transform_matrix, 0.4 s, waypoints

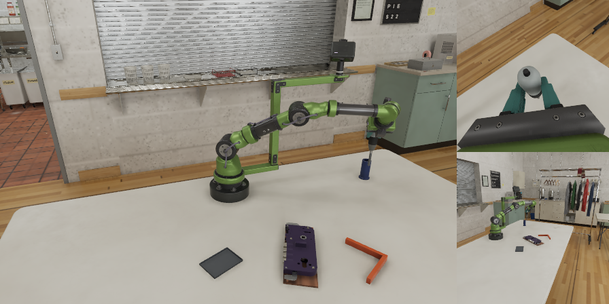R 136 591 242, -65 37 -66, 50 87 0, 34. Camera 1160 -344 725, -88 26 -40, 29 96 -2
matrix: -0.572 0.499 -0.651 0.136 0.332 0.867 0.372 0.591 0.750 -0.003 -0.662 0.242; gripper: 0.034

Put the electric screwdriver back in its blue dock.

matrix: -0.574 0.499 -0.650 0.083 0.329 0.867 0.375 0.624 0.750 0.002 -0.661 0.252; gripper: 0.026
